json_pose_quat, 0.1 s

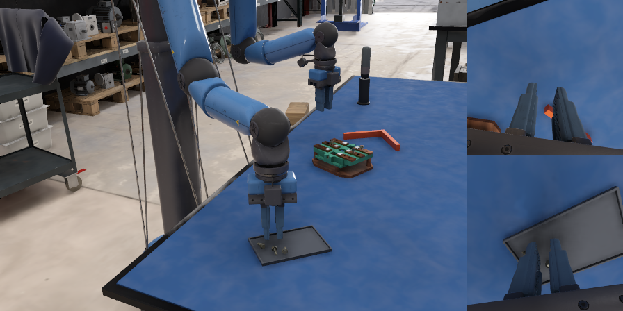R 486 -477 30, 4 -8 -100, 88 48 0, 16. L 365 168 97, 0 -1 -100, 44 90 -1, 22. Base. Camera 852 -1228 559, -47 79 -39, 87 49 -6
{"right": {"position": [0.486, -0.477, 0.030], "rotation": [0.036, 0.508, 0.860, -0.023], "gripper": 0.016}, "left": {"position": [0.365, 0.168, 0.097], "rotation": [0.000, 0.224, 0.975, -0.003], "gripper": 0.022}, "base": [0.000, 0.000, 0.000]}

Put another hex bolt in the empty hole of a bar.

{"right": {"position": [0.487, -0.476, 0.021]}}
